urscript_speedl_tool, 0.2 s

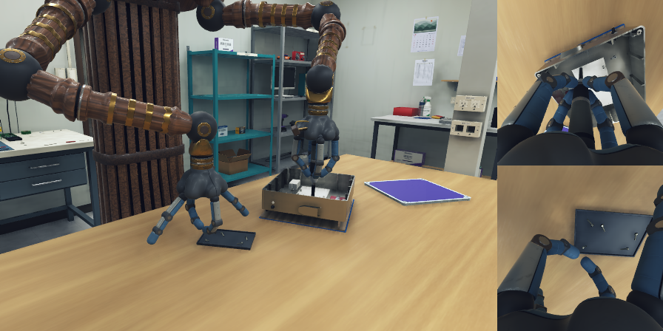R -118 403 847, 0 100 0, 63 0 -77, 11, tips 0 -15 162, 146 0 158, 0 15 163, -146 0 157. L 210 279 1015, 1 100 1, -100 1 -1, 22, tips 0 20 177, 19 -1 177, 1 -21 177, -24 1 179. Base. Camera 1198, 0 25 97, 100 -1 0

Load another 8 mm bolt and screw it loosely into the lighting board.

speedl(in_tool([0.000, 0.000, 0.000, 0.00, 0.00, 0.00]), a=5) # right
rq_move(241) # right
set_thumb([0.000, 0.000, 0.000]) # right
set_index([0.000, 0.000, 0.000]) # right
set_middle([0.000, 0.000, 0.000]) # right
set_ring([0.000, 0.000, 0.000]) # right
speedl(in_tool([0.000, -0.001, -0.011, 0.00, 0.00, 0.00]), a=5) # left
rq_move(246) # left
set_thumb([0.000, 0.000, 0.000]) # left
set_index([0.000, 0.000, 0.000]) # left
set_middle([0.000, 0.000, 0.000]) # left
set_ring([0.000, 0.000, 0.000]) # left
set_base([0.000, 0.000, 0.00])
